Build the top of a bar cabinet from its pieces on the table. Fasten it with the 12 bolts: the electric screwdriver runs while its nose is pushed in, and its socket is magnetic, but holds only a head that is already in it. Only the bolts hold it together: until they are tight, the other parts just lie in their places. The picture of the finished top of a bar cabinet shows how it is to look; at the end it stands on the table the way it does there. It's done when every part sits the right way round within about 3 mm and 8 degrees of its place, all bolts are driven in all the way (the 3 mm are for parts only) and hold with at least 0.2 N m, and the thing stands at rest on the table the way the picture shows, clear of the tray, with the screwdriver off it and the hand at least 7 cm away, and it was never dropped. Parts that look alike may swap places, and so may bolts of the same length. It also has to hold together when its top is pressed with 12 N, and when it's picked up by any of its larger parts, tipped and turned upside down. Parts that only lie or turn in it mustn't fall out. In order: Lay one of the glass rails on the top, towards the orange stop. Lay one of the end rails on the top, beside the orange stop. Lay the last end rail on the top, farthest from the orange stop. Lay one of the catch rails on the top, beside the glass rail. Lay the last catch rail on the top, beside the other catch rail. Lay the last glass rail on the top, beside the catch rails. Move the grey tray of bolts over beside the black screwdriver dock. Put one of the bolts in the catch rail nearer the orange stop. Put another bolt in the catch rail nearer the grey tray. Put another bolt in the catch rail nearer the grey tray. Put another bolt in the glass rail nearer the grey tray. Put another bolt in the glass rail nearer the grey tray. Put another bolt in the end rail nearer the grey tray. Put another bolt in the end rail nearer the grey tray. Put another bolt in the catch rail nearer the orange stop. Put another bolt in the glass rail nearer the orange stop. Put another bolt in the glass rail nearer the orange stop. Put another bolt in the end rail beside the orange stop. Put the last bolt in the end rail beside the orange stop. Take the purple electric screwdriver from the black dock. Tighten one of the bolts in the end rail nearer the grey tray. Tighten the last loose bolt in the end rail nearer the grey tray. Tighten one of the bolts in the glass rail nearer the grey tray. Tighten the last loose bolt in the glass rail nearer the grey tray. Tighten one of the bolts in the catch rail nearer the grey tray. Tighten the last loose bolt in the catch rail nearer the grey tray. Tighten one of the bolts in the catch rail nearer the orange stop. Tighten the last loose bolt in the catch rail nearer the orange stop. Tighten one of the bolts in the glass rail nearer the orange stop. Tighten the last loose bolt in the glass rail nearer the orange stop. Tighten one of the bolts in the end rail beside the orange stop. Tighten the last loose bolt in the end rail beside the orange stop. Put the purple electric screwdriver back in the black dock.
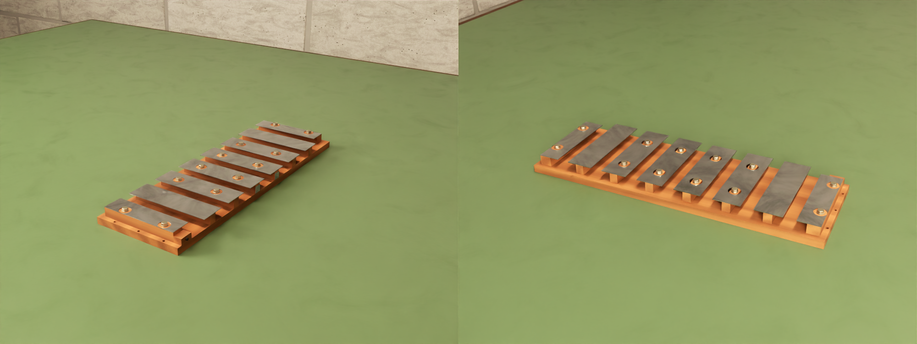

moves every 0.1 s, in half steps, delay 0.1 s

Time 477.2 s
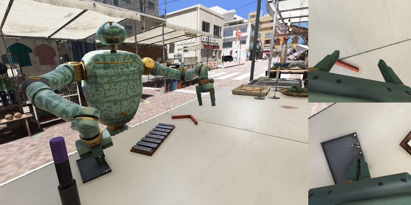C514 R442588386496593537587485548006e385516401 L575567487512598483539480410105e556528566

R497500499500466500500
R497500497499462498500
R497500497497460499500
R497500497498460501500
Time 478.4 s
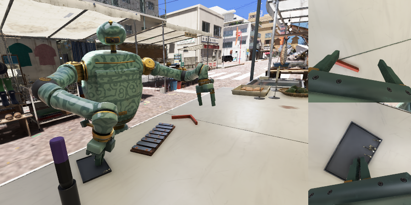C514 R440588384469594516517489598006e393518402 L575567487512598483539480410105e556528566

R499500496491464499500
R499500496491462499500
R500500496491462499500
R500500496492466501500
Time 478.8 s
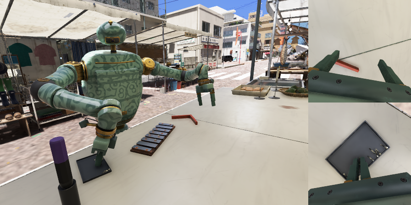C514 R440588383467594500488496599006e390518402 L575567487512598483539480410105e556528566

R499498498492468501500
R500500500496478500500
R500500500497490499506
hold
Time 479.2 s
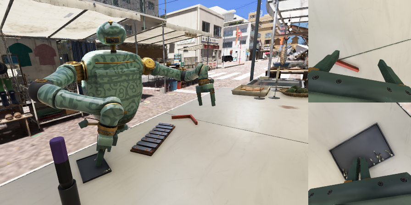C514 R440588382468594490469500595006e389519402 L575567487512598483539480410105e556528566

hold
hold
hold
R498498501499500503500
R498498501498500505500
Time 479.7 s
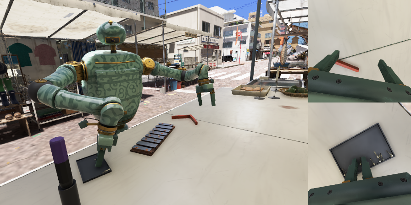C514 R440588382468594489468501595012e389519402 L575567487512598483539480410105e556528566

R501498502495500515500
R501494504492500524500
R503492501489500532500
R502492499487500537500
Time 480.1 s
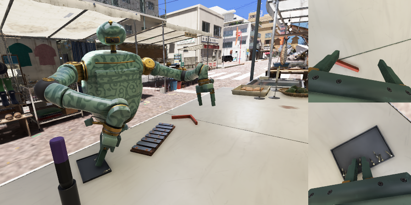C514 R440587382452586483467500595012e399518403 L575567487512598483539480410105e556528566

R501494502487500537500
R501494502486500536500
R503494501488500530500
R503494501492500523500
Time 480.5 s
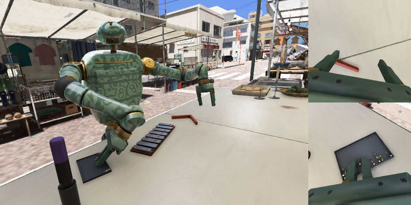C514 R440587382433570477468500595012e411517407 L575567487512598483539480410105e556528566

hold
R498498501499500503500
hold
hold
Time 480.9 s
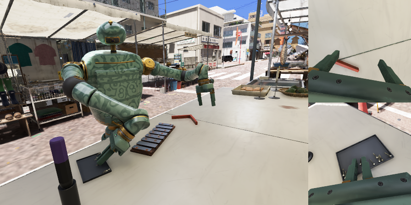C514 R441586382428564475468500595012e417518410 L575567487512598483539480410105e556528566

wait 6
R500500500500502500500
R501500502500514500500
R499500503500524500500
R499502503500518500500
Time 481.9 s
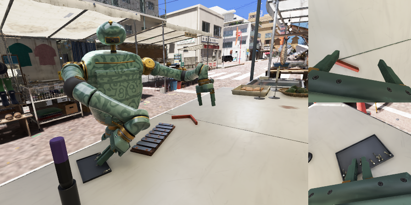C514 R441586382426564480475500597012e420519411 L575567487512598483539480410105e556528566

R501504502500510500500
R500504500
R500506500
R500506500
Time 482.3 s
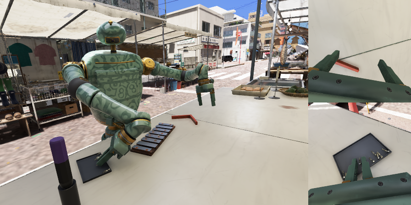C514 R441587382425564486482500598012e421520412 L575567487512598483539480410105e556528566

R500506500
R500500500
R499500503
hold
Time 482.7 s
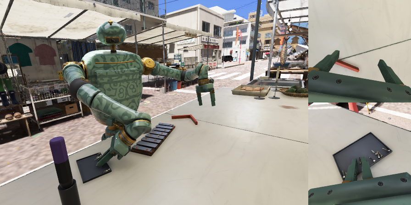C514 R441587382425564486481500598012e421520412 L575567487512598483539480410105e556528566

hold
hold
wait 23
R498500501500500500488
hold
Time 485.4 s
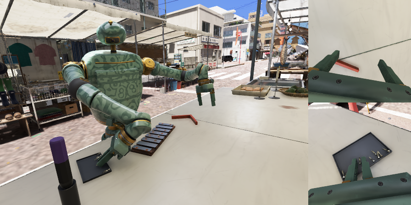C514 R441588382425564486481500598012e421520412 L575567487512598483539480410105e556528566

hold
hold
R500496500
R500490500
R501478504501500497500
